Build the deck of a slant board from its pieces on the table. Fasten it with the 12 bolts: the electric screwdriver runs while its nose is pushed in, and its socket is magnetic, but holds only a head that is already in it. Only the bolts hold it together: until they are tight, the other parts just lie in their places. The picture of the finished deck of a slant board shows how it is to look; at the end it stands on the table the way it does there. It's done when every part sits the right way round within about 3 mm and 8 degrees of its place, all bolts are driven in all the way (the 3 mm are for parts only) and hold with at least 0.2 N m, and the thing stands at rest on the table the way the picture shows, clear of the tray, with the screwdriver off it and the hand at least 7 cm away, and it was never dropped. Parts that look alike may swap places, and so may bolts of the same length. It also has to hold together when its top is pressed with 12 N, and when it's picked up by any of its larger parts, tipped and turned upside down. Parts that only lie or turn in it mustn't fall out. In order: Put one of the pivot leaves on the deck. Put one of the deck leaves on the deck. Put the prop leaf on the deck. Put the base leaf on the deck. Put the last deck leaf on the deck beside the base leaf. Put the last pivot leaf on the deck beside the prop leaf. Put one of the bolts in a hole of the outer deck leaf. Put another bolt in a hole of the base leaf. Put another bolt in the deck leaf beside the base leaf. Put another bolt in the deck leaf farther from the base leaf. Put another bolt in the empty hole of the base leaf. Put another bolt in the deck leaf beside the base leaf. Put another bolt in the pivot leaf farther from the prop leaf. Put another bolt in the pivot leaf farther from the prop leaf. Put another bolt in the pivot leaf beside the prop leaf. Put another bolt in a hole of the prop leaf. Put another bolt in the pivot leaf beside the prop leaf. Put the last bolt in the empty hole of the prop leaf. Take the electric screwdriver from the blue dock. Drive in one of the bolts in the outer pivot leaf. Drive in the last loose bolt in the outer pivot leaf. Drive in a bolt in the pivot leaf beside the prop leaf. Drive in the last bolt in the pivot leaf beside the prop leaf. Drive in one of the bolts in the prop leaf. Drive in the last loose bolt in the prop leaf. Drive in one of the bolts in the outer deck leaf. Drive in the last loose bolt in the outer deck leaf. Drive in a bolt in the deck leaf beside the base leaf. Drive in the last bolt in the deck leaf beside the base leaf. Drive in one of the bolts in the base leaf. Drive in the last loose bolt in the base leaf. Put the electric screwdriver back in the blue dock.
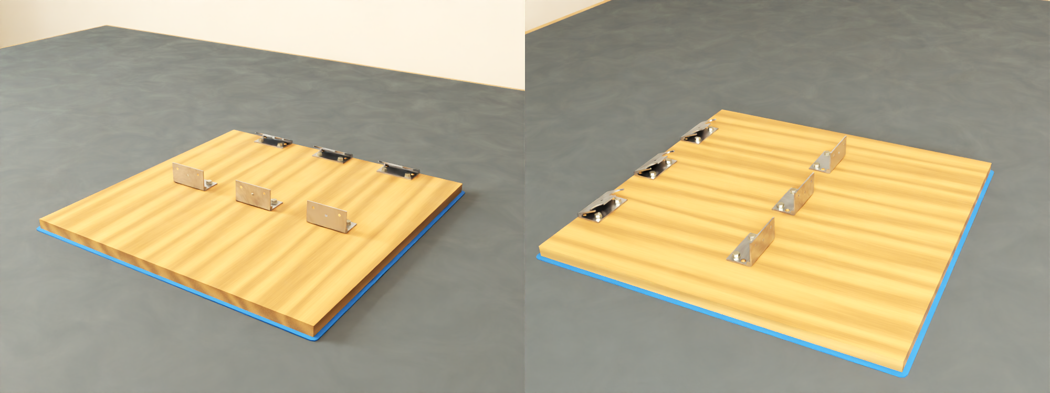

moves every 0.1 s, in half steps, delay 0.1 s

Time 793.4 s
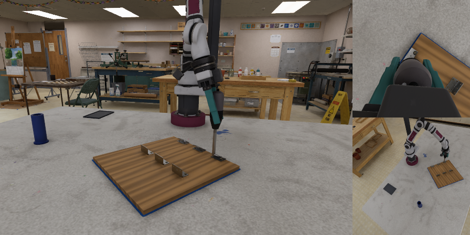C513 R533540403530595488464500407038

R498506499
hold
hold
hold
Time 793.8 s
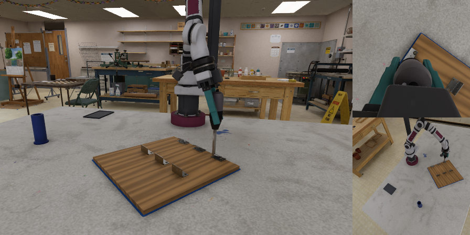C513 R533541402530595488464500407038

hold
R498506499
hold
R502504501
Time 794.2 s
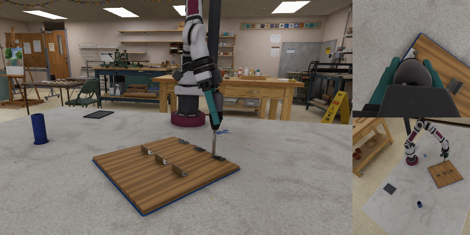C513 R532541402531595489464501407038

hold
R502506501
hold
hold
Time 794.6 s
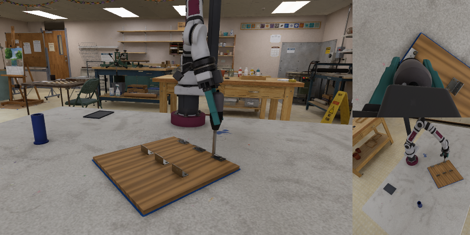C513 R533541403530595488464500407038

hold
R500506500
hold
hold
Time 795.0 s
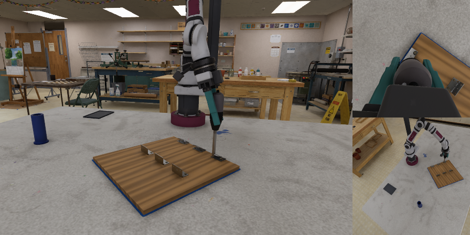C513 R533541403530595488464500407038

hold
R500506500
hold
hold
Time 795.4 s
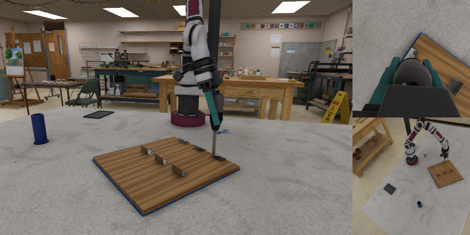C513 R533541403530595488464500407038

R502506501
hold
hold
hold
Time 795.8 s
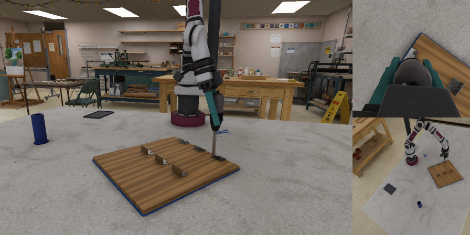C513 R533542403530595488464500407038

R500506500
hold
hold
hold
hold
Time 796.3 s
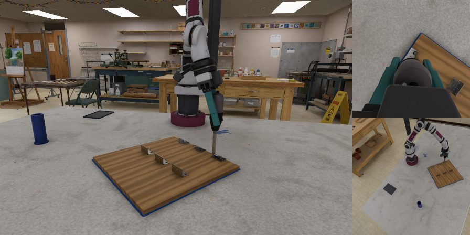C513 R533542403530595488464500407038

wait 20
R500502500
R500494500
R502486501
R503478499
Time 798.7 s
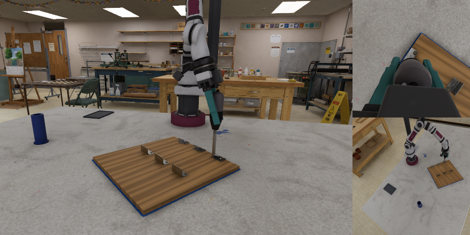C513 R533540403530595488464500407038

R506470492
R513472484
R518480479
R518492479
